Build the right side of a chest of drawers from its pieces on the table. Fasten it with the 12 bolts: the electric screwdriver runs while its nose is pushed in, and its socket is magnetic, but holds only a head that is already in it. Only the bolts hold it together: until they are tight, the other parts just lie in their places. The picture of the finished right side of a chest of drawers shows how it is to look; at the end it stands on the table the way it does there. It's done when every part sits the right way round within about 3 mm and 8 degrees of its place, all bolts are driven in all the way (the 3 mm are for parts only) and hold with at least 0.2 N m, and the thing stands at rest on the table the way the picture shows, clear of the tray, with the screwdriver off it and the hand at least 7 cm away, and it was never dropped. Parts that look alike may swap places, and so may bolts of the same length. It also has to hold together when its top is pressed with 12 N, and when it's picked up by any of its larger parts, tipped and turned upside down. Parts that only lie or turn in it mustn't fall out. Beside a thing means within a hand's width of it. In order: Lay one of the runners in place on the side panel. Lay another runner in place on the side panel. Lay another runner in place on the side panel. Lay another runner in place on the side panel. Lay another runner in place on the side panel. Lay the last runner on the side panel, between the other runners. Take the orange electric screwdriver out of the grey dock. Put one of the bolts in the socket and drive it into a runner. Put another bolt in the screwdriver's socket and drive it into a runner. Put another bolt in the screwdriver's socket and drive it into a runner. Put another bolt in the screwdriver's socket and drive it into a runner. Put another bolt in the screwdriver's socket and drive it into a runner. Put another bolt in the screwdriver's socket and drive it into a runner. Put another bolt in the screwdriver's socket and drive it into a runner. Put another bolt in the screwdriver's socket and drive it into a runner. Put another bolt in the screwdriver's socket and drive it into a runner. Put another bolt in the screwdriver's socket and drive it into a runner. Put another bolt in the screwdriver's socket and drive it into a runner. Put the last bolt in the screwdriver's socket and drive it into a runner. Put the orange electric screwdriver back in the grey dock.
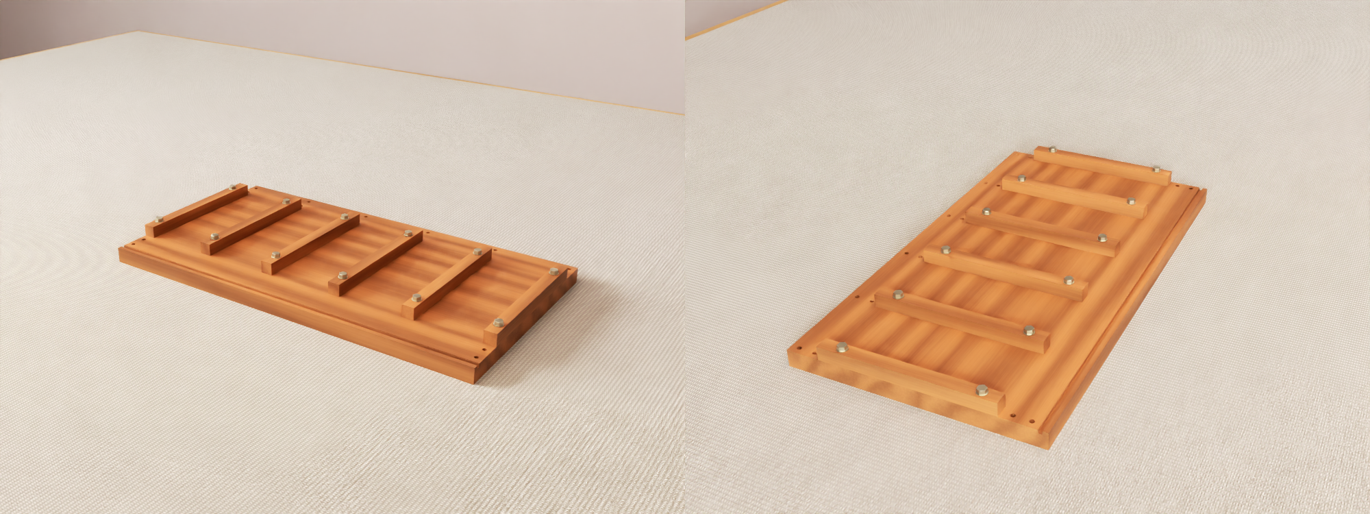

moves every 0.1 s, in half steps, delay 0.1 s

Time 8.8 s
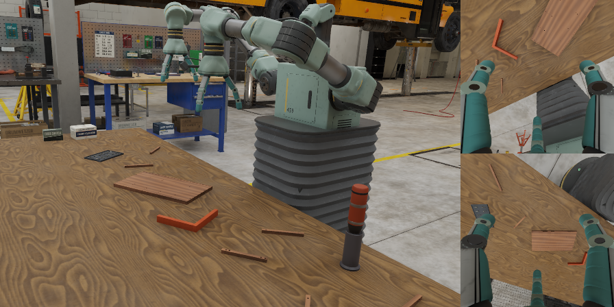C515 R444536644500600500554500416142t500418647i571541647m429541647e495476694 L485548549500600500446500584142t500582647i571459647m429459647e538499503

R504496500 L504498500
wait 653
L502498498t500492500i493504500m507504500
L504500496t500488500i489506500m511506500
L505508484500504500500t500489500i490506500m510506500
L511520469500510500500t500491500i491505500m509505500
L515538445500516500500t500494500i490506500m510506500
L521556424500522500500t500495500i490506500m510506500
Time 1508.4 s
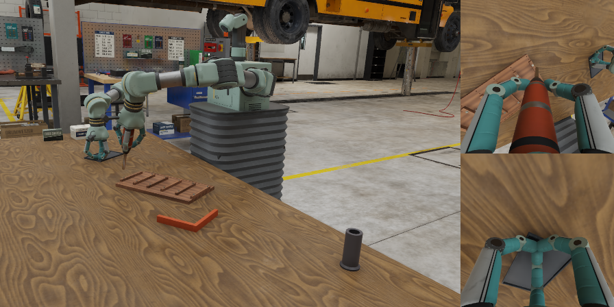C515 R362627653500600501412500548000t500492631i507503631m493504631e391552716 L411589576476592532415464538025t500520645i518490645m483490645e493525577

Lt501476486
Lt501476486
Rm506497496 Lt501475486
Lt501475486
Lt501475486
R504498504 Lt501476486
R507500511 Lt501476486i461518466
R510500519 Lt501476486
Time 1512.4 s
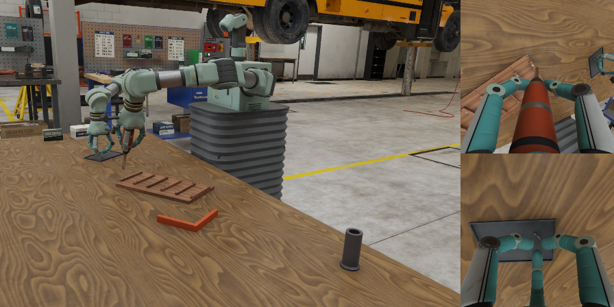C515 R360622659500600500414500448014t500485632i514508633m487507632e388545722 L411589576476592532415464538025t500521645i518490645m483490645e493525577

Lt501476486
Lt501476486
Lt501476486
Lt501476486
Lt501476486
Lt501476486
Lt501476486
Lt501476486
Lt501476486
Lt501476486
Lt501476486
Lt501476486
Lt501476486
Lt501476486
Lt501476486
Lt501476486
Lt501476486
Lt501476486
Lt501476486
Lt501476486
Lt501476486
Lt501476486
Lt501476486
Lt501476486
Lt501476486
Lt501476486
Lt501476486i461519465
Lt501476486
Lt501476486
Lt501476486i461518466
Lt501476486
Lt501476486
Lt501476486
Lt501476486i461519465
Lt501476486
Lt501476486
Lt501476487i461518466
Lt501476487
Lt501476486
Lt501476486
Lt501476486i461519465
Lt501476486
Lt501476486
Lt501476487i461518466m534518473
Lt501476486
Lt501476486
Lt501476486i461519465
Lt501476486
Lt501476486
Lt501476487
Lt501476487
Lt501476487
Lt501476486
Lt501476486
Lt501476487
Lt501476487
Lt501476486
Lt501476486
Lt502476486
Lt502476487
Lt502476487
Lt502476486
Lt502476486i461519466
Lt502476486
Lt502476486i461519465
Lt502476486
Lt502476486
Lt502476487
Lt502476486
Lt502476486i461519466
Lt502476486
Lt502476486i461519465
Lt502476486
Lt502476486
Lt502476486
Lt502476486
Lt502476486
Lt502476486
Lt502476486
Lt502476486
Lt502476486
Lt502476486
Lt502476486
Lt502476486
Lt502476486
Lt502476486
Lt502476486
Lt502476486
Lt502476486
Lt502476486
Lt502476486
Lt502476486
Lt502476486
Lt502476486
Lt502476486
Lt502476486
Lt502476486
Lt502476486
Lt502476486
Lt502476486
Lt502476486
Lt502476486m534517473
Lt502476486
Lt502476486
Lt502476486
Lt502476487i461519466
Lt502476487
Lt502476486
Lt502476486
Lt502476486i461519465
Lt502476486
Lt502476486
Lt502476487i461519466
Lt502476487
Lt502476486
Lt502476486
Lt502476486i461519465
Lt502476486
R502498502500502500500 Lt502476486
R502496502500510500500 Lt502476487i461519466
R502496502500526500500 Lt502476487
R502496504500548500500 Lt502476486
R502496502500576500500 Lt502476486
R502494502500600500500 Lt502476486i461519465
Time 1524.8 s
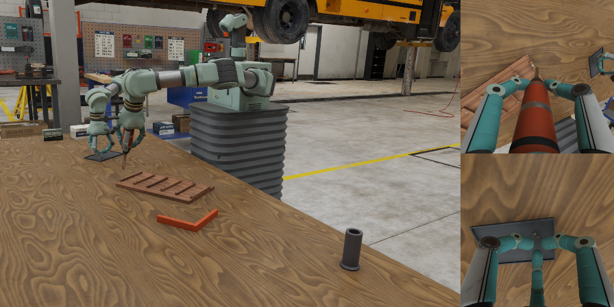C515 R360622659500600500411500455014t500485632i514508633m487507632e388545722 L411589576476592532415464538025t500521645i518490645m483490645e493525577

R502494502500616500500e502520496 Lt502476486
R502494502500624500500 Lt502476487m534517474
R502494502500626500500 Lt502476487i461519466
R502492502500628502500 Lt502476487
R502490502500628502500 Lt502476486
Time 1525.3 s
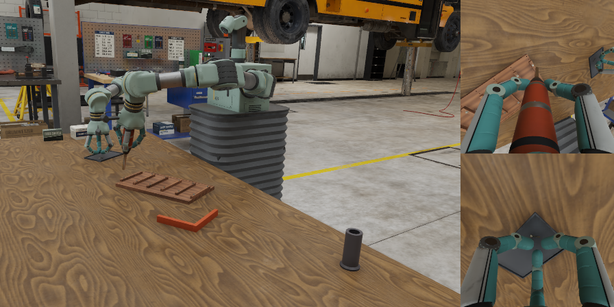C515 R360622659500600501405500530014t500485632i514508633m487507632e388548723 L411589576476592532415465538025t500521645i518490645m483490645e493526577

R502494502500630502500 Lt502476486i461519465
R502492502500630500500 Lt502476486
R502492502500630500500 Lt502476486
R502492502500628500500 Lt502476487i461519466
R502494500500628500500e507522493 Lt502476487
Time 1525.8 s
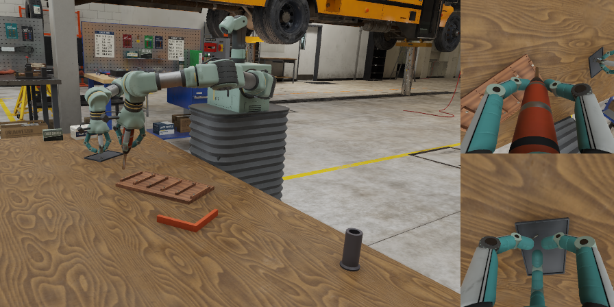C515 R360621659500600501461499592014t500485632i514508633m487507632e388549723 L411589576476592532415464538025t500521645i518490645m483490645e493526577

R502494502500628500500 Lt502476486
R502494502500630502500 Lt502476486i461519465
R502494502500628502500 Lt502476486
R502494500500628502500 Lt502476487
R500494500500628500500 Lt502476487i461519466
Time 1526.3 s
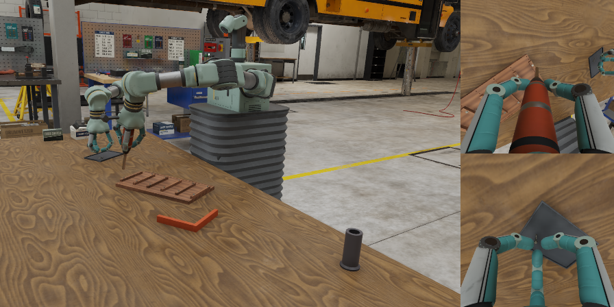C515 R360620658500600501545500589014t500485632i514508633m487507633e388552723 L411589576476592532415464539025t500521645i518490645m483490645e493526577

R502494500500630500500 Lt502476487
R502494502500630500500 Lt502476487
R502494502500630500500e509522489 Lt502476486i461519465
R502492502500628500500 Lt502476486
R502492502500628500500 Lt502476487
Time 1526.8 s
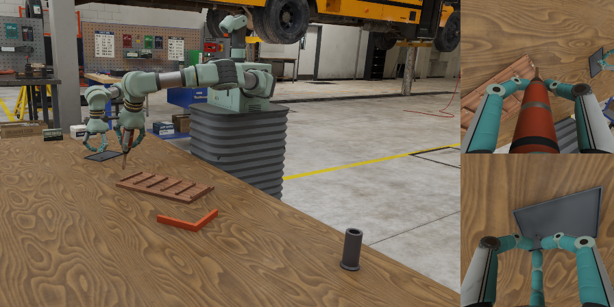C515 R360619658500600500597500524014t500485632i514508633m487507633e389555723 L411589576476592532415464538025t500521645i518490645m483490645e493525577

R502494502500628500500 Lt502476487i461519466
R502494502500628500500 Lt502476487
R502494502500630500500 Lt502476487
R502492502500630500500e505502488 Lt502476486i461519465
R502492500500630500500 Lt502476486
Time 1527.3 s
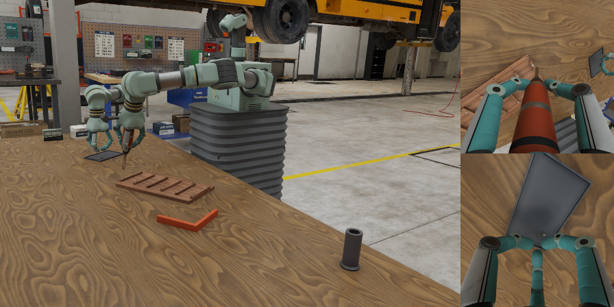C515 R359618658500600500581500441014t500485632i514508633m487507633e390559722 L411589576476592532415464538025t500521645i518490645m483490645e493525577

R502492502500628500500e501492490 Lt502476487
R502494502500626500500 Lt502476487i461519466
R502494502500620500500 Lt502476486
R500494502500606500500e501496490 Lt502476487
R502494502500586500500 Lt502476486i461519465
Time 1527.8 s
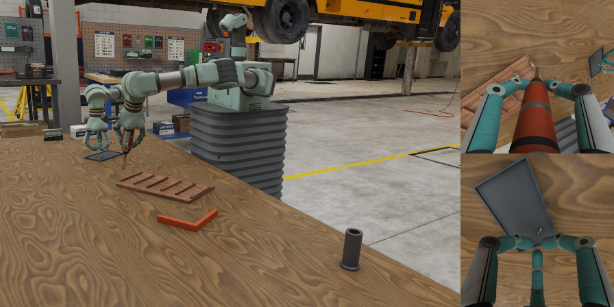C515 R359618658500600500509500400014t500485632i514508633m487507633e390559722 L411589576476592532415464538025t500521645i518490645m483490645e493525577

R502494502500558500500 Lt502476486
Lt502476487
R502496502500514500500 Lt502476486i461519466m533517474
Lt502476486
Lt502476486
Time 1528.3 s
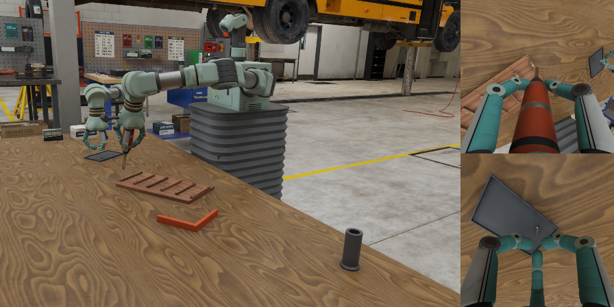C515 R359617658500600500470500405014t500485632i514508633m487507633e390558722 L411589576476592532415464538025t500521645i518490645m483490645e493525577

Lt502476486i461519465
Lt502476486
Lt502476486
Lt502476486
Lt502476486
Lt502476486
Lt502476486
Lt502476486
Lt502476486
Lt502476486
Lt502476486
Lt502476486
Lt502476486
Lt502476486
Lt502476486
Lt502476486
Lt502476486
Lt502476486
Lt502476486
Lt502476486
Lt502476486
Lt502476486
Lt502476486
Lt502476486
Lt502476486
Lt502476486
Lt502476486
Lt502476486
Lt502476486
Lt502476486
Lt502476486
Lt502476486
Lt502476486
Lt502476486
Lt502476486
Lt502476486
Lt502476486
Lt502476486
Lt502476486
Lt502476486
Lt502476486
Lt502476486
Lt502476486
R502498502500502500500 Lt502476486
R502502502 Lt502476486
R502514502500508502500 Lt502476486
R502532504500516502500 Lt502476486
R502546504500522500500 Lt502476486
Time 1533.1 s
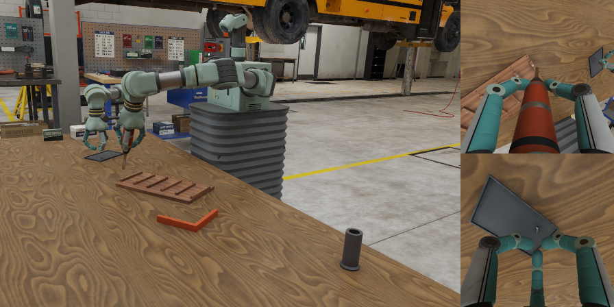C515 R359618658500600500468500405014t500485632i514508633m487507633e390558722 L411589576476592532415464538025t500521645i518490645m483490645e493525577

R502548502500522500500 Lt502476486
R502540502500516500500 Lt502476486
R502530502 Lt502476486
R502520502 Lt502476487i461519466
R502512502498502500500 Lt502476487
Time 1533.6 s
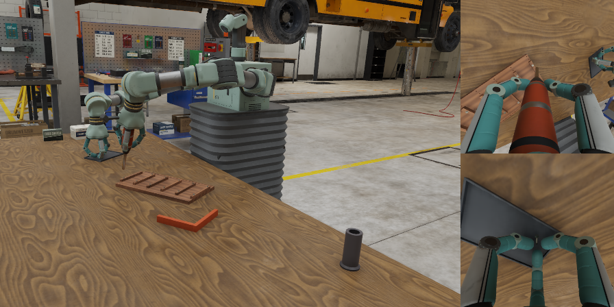C515 R359626658500600501456500410014t500485632i514508633m487507633e392564721 L411589576476592532415464538025t500521645i518490645m483490645e493525577

R502508502 Lt502476486
Lt502476486
Lt502476486i461519465
Lt502476486
Rt500502501i498499501m502499501 Lt502476486
Rt500501500i498499499m502499499 Lt502476487i461519466
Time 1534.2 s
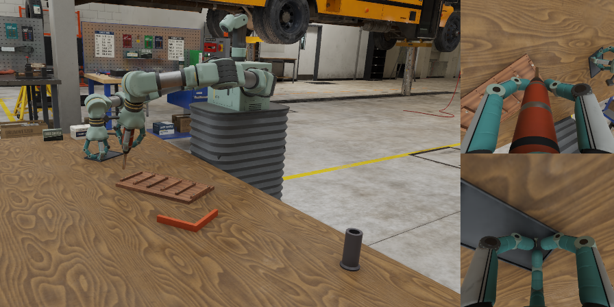C515 R359628658500600500456500410013t500485632i513507632m487507632e392565721 L411589576476592532415464538025t500521645i518490645m483490645e493525577

Rt500503498i495497497m505497497 Lt502476487
Rt500505497i493496495m507496495 Lt502476486
Ri494497497m506497497 Lt502476486
Lt502476486i461520465
Rt500500501i498500500m501500500 Lt502476486
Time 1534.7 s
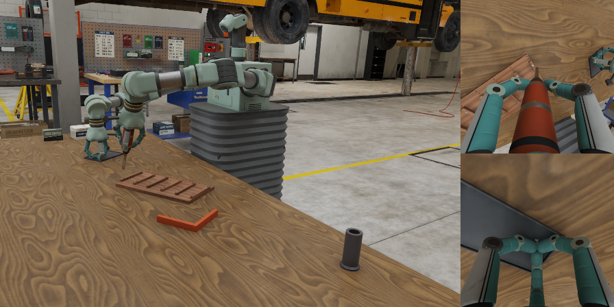C515 R359629658500600500456500410001t500491629i508504629m493503629e392565721 L411589576476592532415464539025t500521645i518490645m483490645e493525577

Ri499500501m501500501 Lt502476486
Rt500500501 Lt502476487i461519466m533517475
Lt502476487
Lt502476486
Rt500501501i498500500m502500500 Lt502476486i461520465
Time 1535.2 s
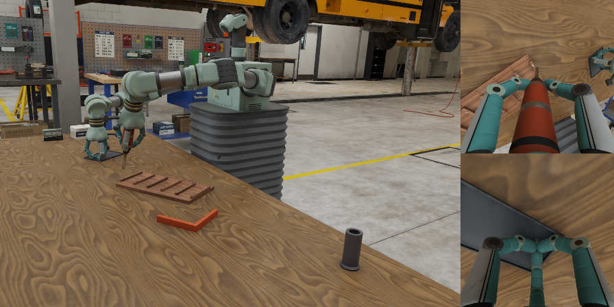C515 R359628658500600500456500410001t500491630i508504630m493503630e392565721 L411589576476592532415464539025t500521645i518490645m483490645e493525577

Lt502476486
Lt502476486
Rt500501500i498499499 Lt502476487i461519466
Rm502499499 Lt502476487
Lt502476486
Lt502476486i461520465
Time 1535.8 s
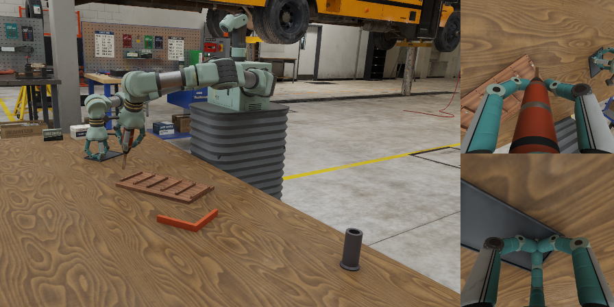C515 R359628658500600500456500410001t500491630i507504630m493503630e392565721 L411589576476592532415464538025t500521645i518490645m483490645e493525577

Lt502476486
Lt502476486
Lt502476487i461519466
Lt502476487
Lt502476487
Lt502476486i461520465
Lt502476486
Lt502476487
Lt502476487i461519466
Lt502476487
Lt502476487
Lt502476486i461520465
Lt502476486
Lt502476487
Lt502476487i461519466m533516475
Lt502476487
Lt502476487
Lt502476487
Lt502476487
R502500502 Lt502476487
R502496502 Lt502476487
R504486502 Lt502476486
R504472502500498500500 Lt502476486
R506452505498490500500 Lt502476486
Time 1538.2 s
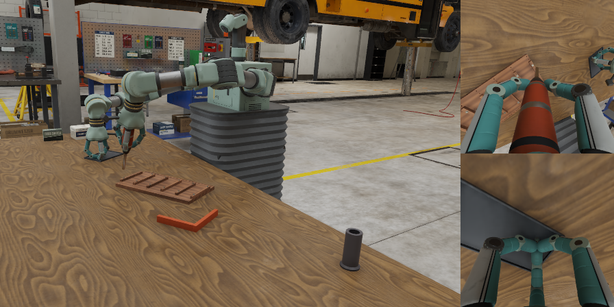C515 R359628658500600500456500410001t500491631i507504631m493503630e392565721 L411589576476592532415464538025t500521645i518490645m483490645e493525577

R511442507496474500500i497499499 Lt502476486
R519446510492448497500 Lt502476486
R527460512490422497500 Lt502476486
R531476515486400497500t500502500m503499499 Lt502476486
R535486515484388499500 Lt502476486
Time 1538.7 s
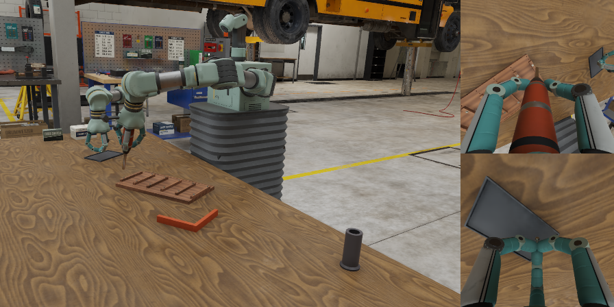C515 R361619659501600497476497403000t500491631i507504631m493503630e389560725 L411589576476592532415464539025t500521645i518490645m483490645e493525577

R537492515482382498500 Lt502476486
R537496517480380500500t500502499i497498498 Lt502476486
R539498517478378504500 Lt502476486
R539498515475378506500 Lt502476486
R539498515473378508500 Lt502476486
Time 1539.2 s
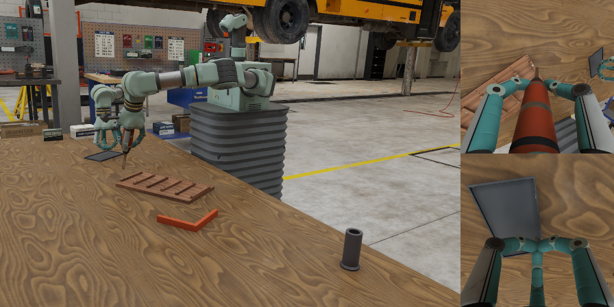C515 R368618661507599488551486415000t500492631i507504631m494504631e387559735 L411589576476592532415464538025t500521645i518490645m483490645e493525577

R539496515473380510500 Lt502476486
R539496515471380514500 Lt502476486
R539496515469382515500 Lt502476486
R539496515468382517500 Lt502476486
R539498515466384519500 Lt502476486
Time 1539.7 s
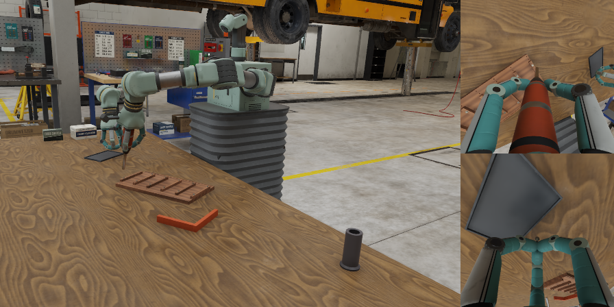C515 R375618663514597479597482482000t500492631i507504631m494504631e386559744 L411589576476592532415464538025t500521645i518490645m483490645e493525577

R539498515466384523500 L503494506t502476486
R541498516464384525500 L505494516500502502500t502476486
R539498515462386527500 L508492541502506504500t502476486
R539498515459386529500 L514488567503512508500t502476486
R539498515459388531500 L518488596507516513500t502476486i461520465
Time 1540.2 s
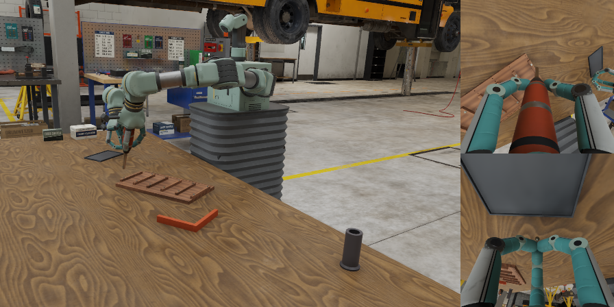C515 R382618665519594471586499551000t500492631i507504631m494504631e387560752 L411589577476592532415464539025t500521645i518490645m483490645e494525576

R539498515457388534500 L522486616509520515500t502476486
R539498515457390536500 L525486627509520517500t502476486
R537498515455392538500 L527484633509522517500t502476486i461520466
R539498513454392540500 L528484637508522519500t502476486
R537496515452394542500 L528484637508522519500t502476486
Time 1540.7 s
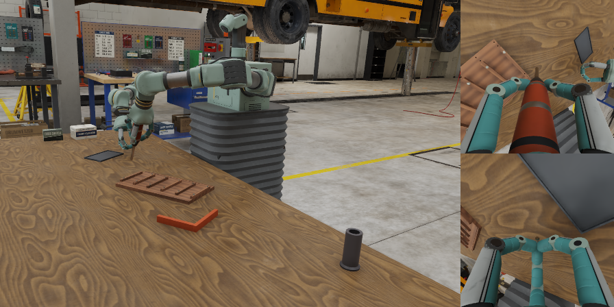C515 R390618667525589462525532591000t500492631i507504631m494504631e388561760 L415588596472588539423456546025t500521645i518490645m483490645e502525573

R539498513450394544500 L526486639508522519500t502476486
R539498515450396546500 L526486637508522519500t502476486e496506500
R539498515448398548500 L524488637508522519500t502476486
R537498515447400550500 L524488635508520521500t502476486
R539498515445402551500 L523492630508518521500t502476486
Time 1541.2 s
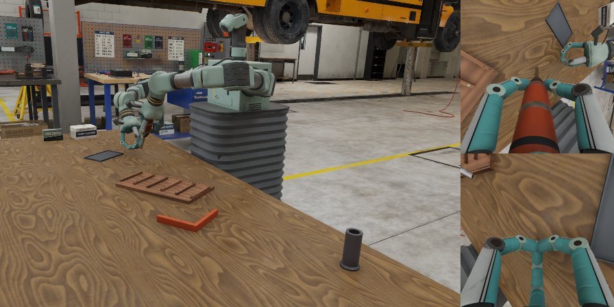C515 R398618670531583453445556562000t500492631i507504631m494504631e389562768 L419585626468581548438443555025t500521645i518490645m483490645e504526572

R537498513445406551500 L521498622508516519500t502476486
R535498513450416548500 L513508606507514515500t502476486
R529498511458432541500 L503520587t502476486i462519466e454512520
R521498508471454530500 L492530564502506504500t502476486
R514498503482472519500 L488534545t502476486
